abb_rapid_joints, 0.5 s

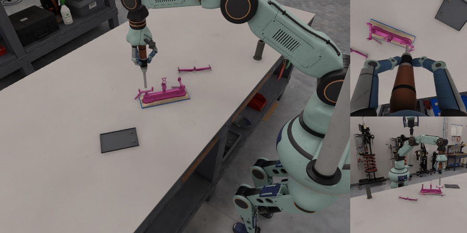R joints -15 46 48 -3 76 -28, 627 164 229, 1 0 -100, 73 69 1, 22, tips 0 -25 144, 14 7 142, -14 7 142. Torso joints 253. Base. Camera -13 787 836, 42 -55 -73, -80 -60 -1
MoveAbsJ [-14.8,46.3,47.9,-2.7,76.2,-28.2], vmax, fine, tool0;
g_MoveTo 22.0;
Set_thumb [0.0,-25.3,144.4];
Set_index [14.1,7.1,142.2];
Set_middle [-14.2,7.2,142.0];
Set_torso [253.0];
Set_base [0.0,0.0,0.0];

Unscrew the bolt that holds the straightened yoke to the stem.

MoveAbsJ [-14.4,46.2,48.2,-2.6,75.8,9.2], vmax, fine, tool0;
g_MoveTo 7.1;
Set_thumb [1.0,3.6,128.5];
Set_index [-6.0,-11.9,124.2];
Set_middle [3.8,-8.6,127.1];
